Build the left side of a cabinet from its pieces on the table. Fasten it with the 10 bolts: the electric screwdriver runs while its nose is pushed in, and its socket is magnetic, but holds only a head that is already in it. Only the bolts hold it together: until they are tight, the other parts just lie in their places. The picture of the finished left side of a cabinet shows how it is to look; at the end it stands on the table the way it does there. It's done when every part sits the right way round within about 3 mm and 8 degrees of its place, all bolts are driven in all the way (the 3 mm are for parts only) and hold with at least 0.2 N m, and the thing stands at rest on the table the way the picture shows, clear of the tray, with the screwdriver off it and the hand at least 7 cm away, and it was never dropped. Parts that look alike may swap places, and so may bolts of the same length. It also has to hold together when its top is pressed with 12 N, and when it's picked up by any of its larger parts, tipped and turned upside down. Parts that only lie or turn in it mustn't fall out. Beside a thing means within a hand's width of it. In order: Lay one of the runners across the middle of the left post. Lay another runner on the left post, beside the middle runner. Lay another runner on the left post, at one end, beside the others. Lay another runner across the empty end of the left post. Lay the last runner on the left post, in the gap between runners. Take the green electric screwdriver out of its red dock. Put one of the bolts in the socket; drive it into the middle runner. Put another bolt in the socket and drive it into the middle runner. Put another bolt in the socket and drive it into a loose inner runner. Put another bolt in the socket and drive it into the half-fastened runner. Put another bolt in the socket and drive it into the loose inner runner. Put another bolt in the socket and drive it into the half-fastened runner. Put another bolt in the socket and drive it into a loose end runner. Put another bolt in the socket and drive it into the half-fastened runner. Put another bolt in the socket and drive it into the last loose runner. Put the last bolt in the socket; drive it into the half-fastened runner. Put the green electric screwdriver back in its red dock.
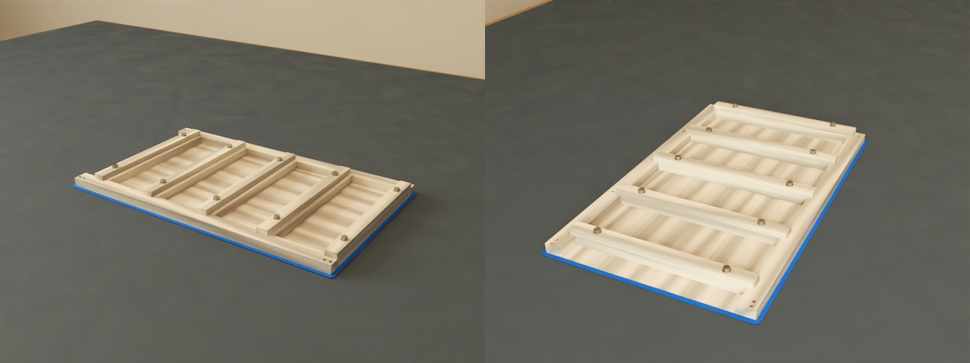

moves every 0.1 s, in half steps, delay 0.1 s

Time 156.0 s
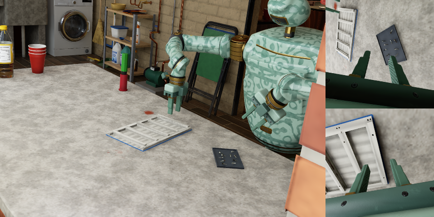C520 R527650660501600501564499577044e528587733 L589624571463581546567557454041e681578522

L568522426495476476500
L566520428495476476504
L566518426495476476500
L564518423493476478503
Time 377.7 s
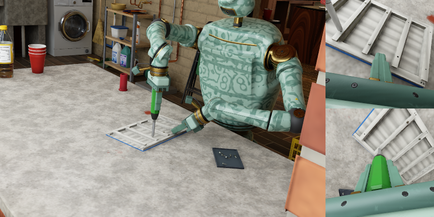C520 R507628610500600502468499595031e505566682 L525659627431565533543499590000e634623591

hold
hold
hold
hold
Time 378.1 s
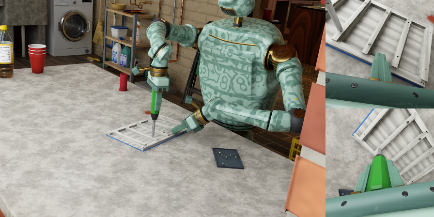C520 R507629610500600502468499595031e505566682 L525659627431565533543499590000e634623591

hold
hold
hold
hold
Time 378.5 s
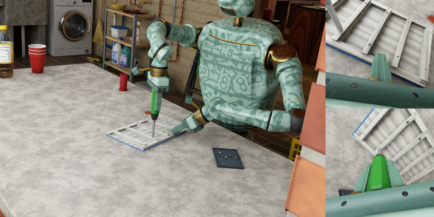C520 R507629610500600502468499595031e505566682 L525659627431565533543499590000e634623591

R500506500
R500508500
hold
R500508500
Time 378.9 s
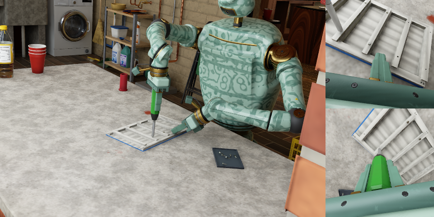C520 R507629610500600502468499595031e505566682 L525659627431565533543499590000e634623591

hold
hold
R500508500
hold
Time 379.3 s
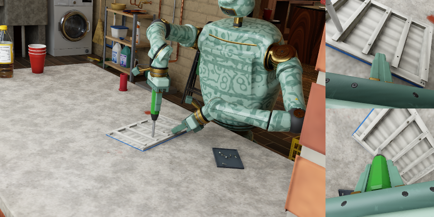C520 R507629610500600502468499595031e505566682 L525659627431565533543499590000e634623591

R500508500
hold
R500508500
hold
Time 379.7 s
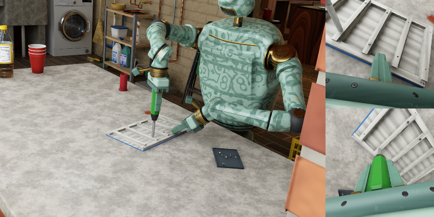C520 R507629610500600502468499595031e505567682 L525659627431565533543499590000e634623591

R500508500
hold
R500508500
hold
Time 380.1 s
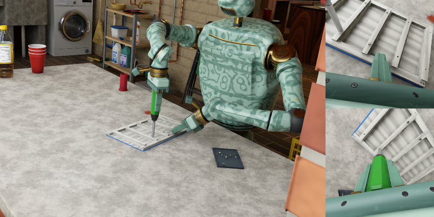C520 R507630610500600502468499595031e505567682 L525659627431565533543499590000e634623591

R500510500
hold
R500508500
hold
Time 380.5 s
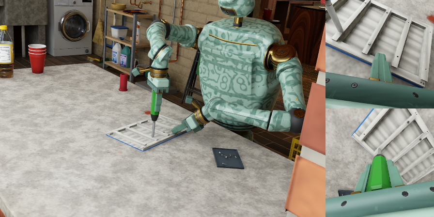C520 R507630610500600502468499595031e505567682 L525659627431565533543499590000e634623591

hold
hold
R500508500
hold
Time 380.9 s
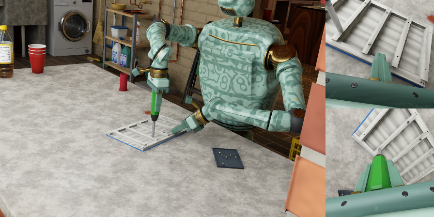C520 R507630610500600502468499595031e505567682 L525659627431565533543499590000e634623591

hold
R500510500
hold
R500508500
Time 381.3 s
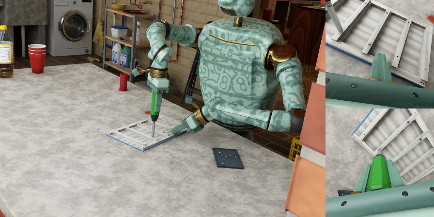C520 R507630610500600502468499595031e505567682 L525659627431565533543499590000e634623591

hold
hold
R500508500
hold
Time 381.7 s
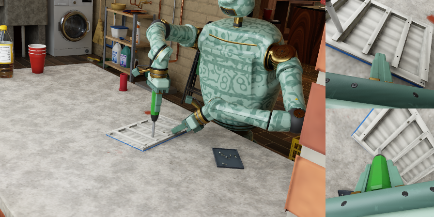C520 R507630610500600502468499595031e505567682 L525659627431565533543499590000e634623591

hold
R500510500
hold
R500508500
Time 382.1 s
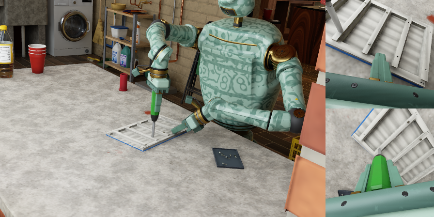C520 R507630610500600502468499595031e505567682 L525659627431565533543499590000e634623591

hold
hold
R500510500
hold
hold
R500508500
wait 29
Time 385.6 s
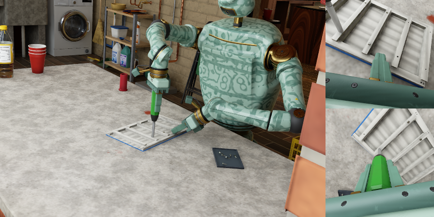C520 R507630610500600501468499595031e505567682 L525659627431565533543499590000e634623591

hold
hold
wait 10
R500506500
R502496500
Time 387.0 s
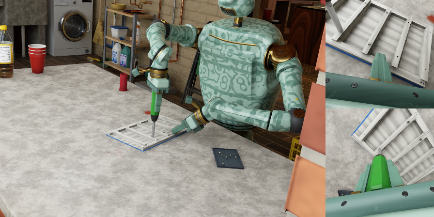C520 R507630610500600501468499595031e505567682 L525659627431565533543499590000e634623591

R502482500
R502466500
R500450500
R500452502
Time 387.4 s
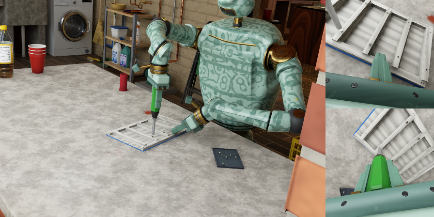C520 R507623610500600502468499595031e505563683 L525659627431565533543499590000e634623591

R500460502 L502498502
R500470500 L500486500
R500480500 L504470496496502498500
R500488502 L517458485490506495500
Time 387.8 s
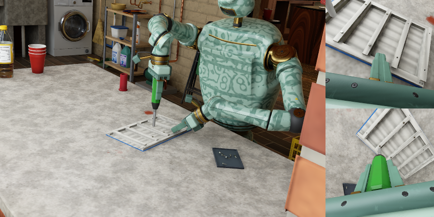C520 R506617610500600502468499595031e507560683 L526655626432566533543500590000e634621590

L535462470482512491514
L556484455471518483507
L571500442465524478494
L577502440465530476500
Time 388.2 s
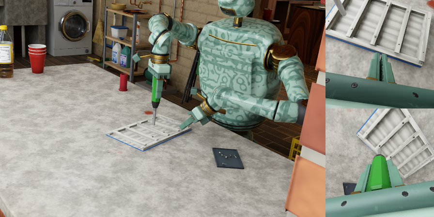C520 R506617610500600502468499595031e507560683 L537651617444579526555511583007e638609584

L579502438465532476504
L579504436467532476500
R502498502 L579506436469532474504
L577504436472532471500
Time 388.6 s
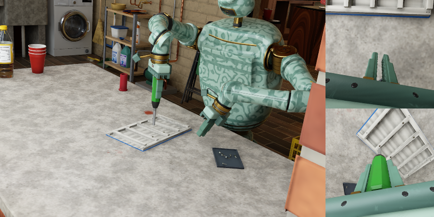C520 R506617610500600502468499595031e507560683 L554652603466593515576518563015e645598582

L579500436474534469503
L579498438474536469500
L577500440478534469500
L567506448483528473500
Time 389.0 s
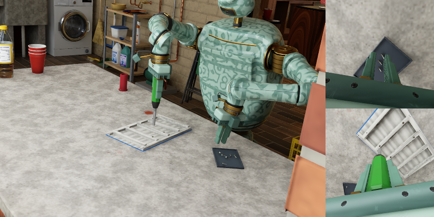C520 R507617610500600502468499595031e507560683 L571652590490599504592508539018e650590581

L550510461487522479500
L529516478493514486500
L513516489496506492505
L506508498498502496500
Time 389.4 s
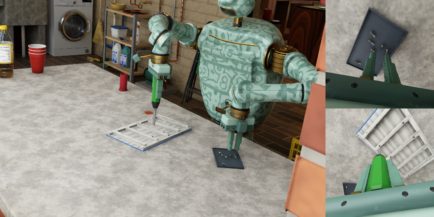C520 R506617610500600502468499595031e507560683 L579655584501600498596500528023e651589581

L502500500500500500497
L500500502500500500500
hold
hold
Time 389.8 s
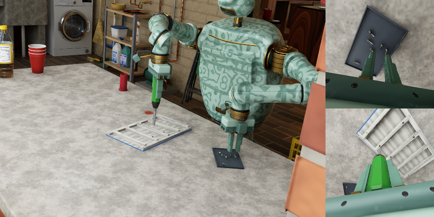C520 R507617610500600502468499595031e507560683 L579655584501600498596499527020e651589581

L502498500
hold
hold
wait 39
L500498502500500500497
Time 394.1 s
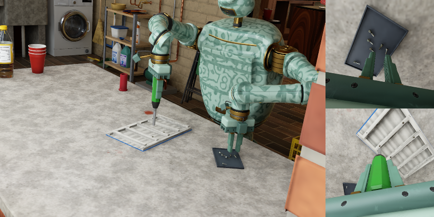C520 R506617610500600502468499595031e507560683 L579655584501600498596499527020e651589581

L499502510
L495510520500502500497
L495514526500504502500
L495516526500504502497
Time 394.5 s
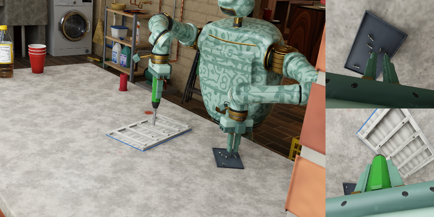C520 R506617610500600502468499595031e507560683 L578658587501600498597500526014e650590581

L497516518500504500500
L501514510
L500514504
L500512502
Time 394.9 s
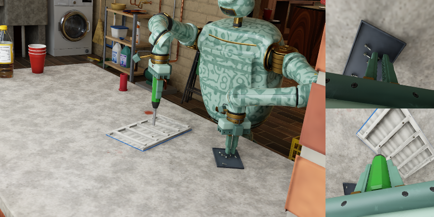C520 R506617610500600502468499595031e507560683 L577661590501600498597499524011e648592581

L500508502
hold
hold
L500498502500500500497
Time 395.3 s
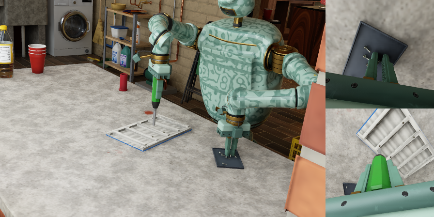C520 R506617610500600502468499595031e507560683 L577662590501600498597500524011e648593581

hold
L502498500500500500497
hold
hold
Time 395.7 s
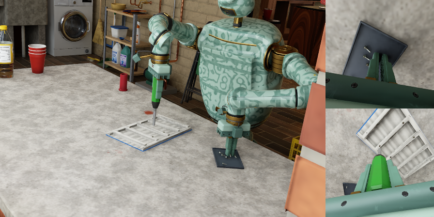C520 R506617610500600502468499595031e507560683 L577662590501600498597499524006e648592581

L500500502500500500507
hold
hold
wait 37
L500494502
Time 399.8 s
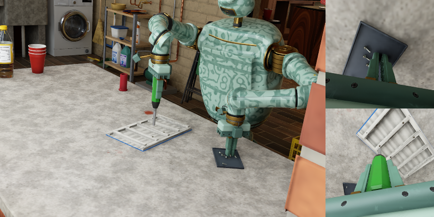C520 R506617610500600502468499595031e507560683 L577662590501600498597499524006e648593581

L500484504
L501482514
L500490530
L500498532
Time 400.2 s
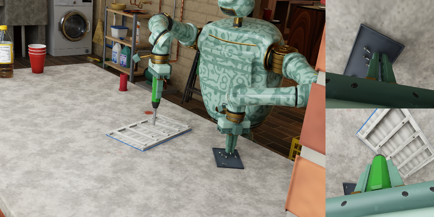C520 R507617610500600502468499595031e507560683 L577660593501600498597500524006e648592581

L499504524
L501510514
L500512508
L500510504
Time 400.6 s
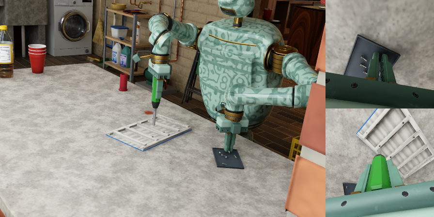C520 R507617610500600502468499595031e507560683 L577662597501600498597499524006e647593581

hold
L500500500500498502515
L500500500500498500505
L500498500500500500497
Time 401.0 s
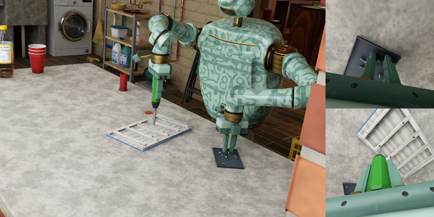C520 R507617610500600502468499595031e507560683 L577662597501600499597499525011e646593581

hold
L502498502498500500497
L502500502
L500492500
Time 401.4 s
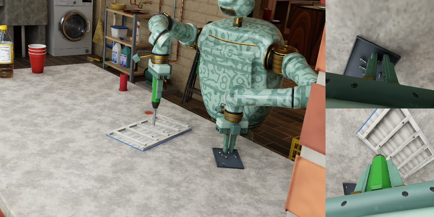C520 R507617610500600502468499595031e507560683 L577662597501600498597500525012e647593581

L500482500
L500474492500512500500
L501472478500530500500
L503478474500536500497
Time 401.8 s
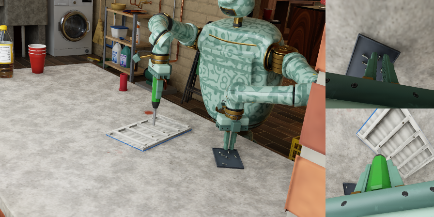C520 R506617610500600502468499595031e507560683 L577658594501600498599500514012e647591581

L503486480502530500507
L501492486500518500500
hold
L500498500
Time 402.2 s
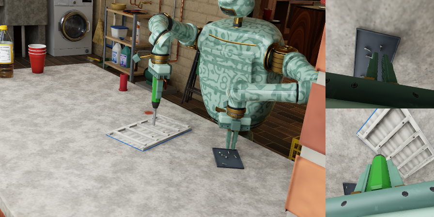C520 R506617610500600502468499595031e507560683 L577656591500600498600499499009e648589581

hold
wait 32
L500502502
L500512504500496500500
L502520504500492500500
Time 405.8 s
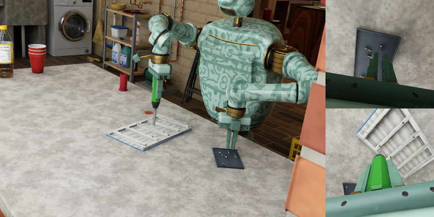C520 R507617610500600502468499595031e507560683 L577657591500600498600499499009e648590581

L502522504500492500500
L500520504
L500514502
L500510502
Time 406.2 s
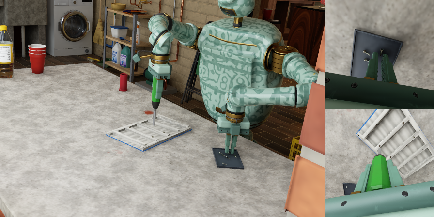C520 R506617610500600502468499595031e507560683 L577661592501600498600499504009e647592581

hold
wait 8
L502500500
hold
hold
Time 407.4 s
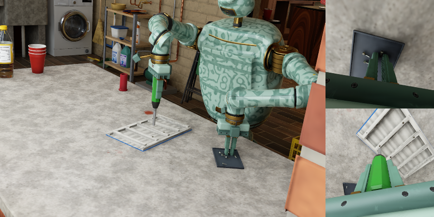C520 R506617610500600502468499595031e507560683 L577662592501600498600499504009e647592581

L500500502500498500491
hold
hold
hold
hold
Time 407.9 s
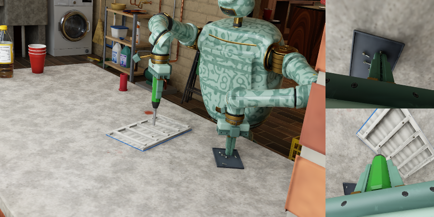C520 R507617610500600502468499595031e507560683 L577662592501600498600499505002e647592581

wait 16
L502496500
L502484500
L498468506504498504500
L489454523515492513500
L478452541525484521500
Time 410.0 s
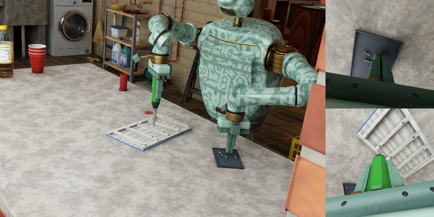C520 R506617610500600502468499595031e507560683 L576658593498600501600502506002e650590581

L469468560536476528500
R502494502 L463482568544472532500
R510486507500498500500 L460486572550472533500
R525476517500494500500 L460488570554472533500
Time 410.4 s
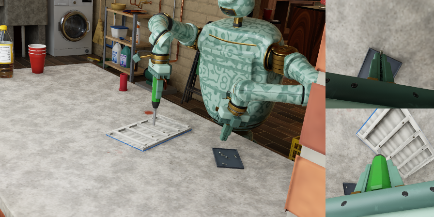C520 R507616610500600502468499595031e506559683 L569651606475593525595518527002e656595583

R546472530500488500500 L460486570556474531500
R566474541500482498500 L463484568555476527500
R575476548500480498500 L465482568557478525500e515532511
R579478548502478500500 L465482566559482525500
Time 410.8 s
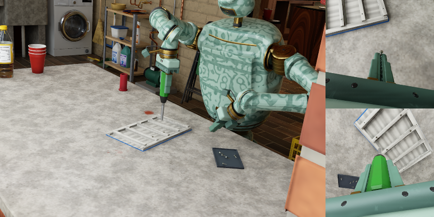C520 R518611617500600501458499591031e503552690 L560648621449568553583521552002e661602586

R581478548502478500500 L467482564559484523500
R585478548502478498500 L471482560557486519500
R585478548502480498500 L477486549549490515500
R580480546500480498500 L480490539541492514500
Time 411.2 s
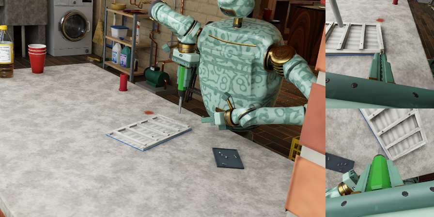C520 R536607628500600502443499582031e503546693 L553645634435533568574507567002e660614590

R570486542500482498500 L487498527529496511500
R558492539502484500500 L493502518516498505500
R543500528502488500500 L496502508
R529508519500492498500
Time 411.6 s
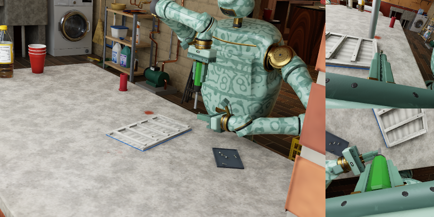C520 R550605637500600502433499574031e505544693 L550644639431515571572499570002e659621594

R515516511
R506518506
hold
hold
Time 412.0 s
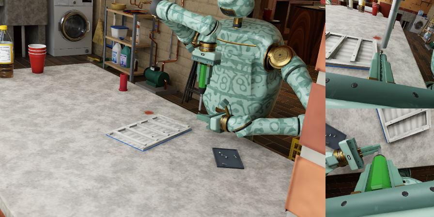C520 R553609639501600502431499573031e504546693 L550644639431515571572499570002e660621594

hold
hold
hold
hold
R500498502
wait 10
R498502500
R498506502
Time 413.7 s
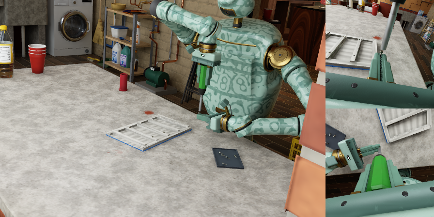C520 R553609639501600501431499573031e504546693 L550644639431515571572499570002e660621594

R498506502
R500504502
R500506502
R500508500
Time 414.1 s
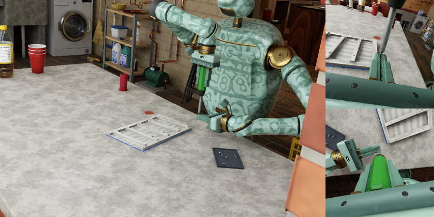C520 R552611639501600501431499573031e503547692 L550645639431516571572499570002e660621594

hold
hold
R502504502
hold
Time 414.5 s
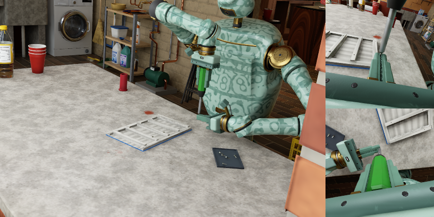C520 R552611639501600502431499573031e503547692 L550645639431516571571499570002e659621593

hold
R500504502
hold
R502506502
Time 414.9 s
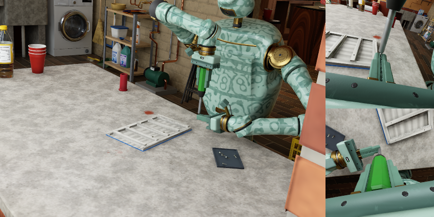C520 R552611639500600501431499573031e503547692 L550645639431516571572499570001e659621593

hold
R502504502
hold
R500502502500500500500
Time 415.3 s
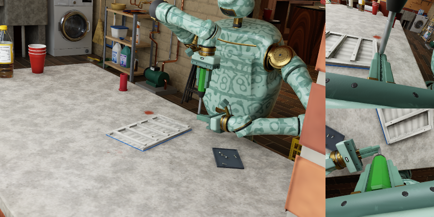C520 R552612639500600502431499573031e503547692 L550645639431516571572499570002e659621593

hold
hold
R502498502
R502492502
R502490502
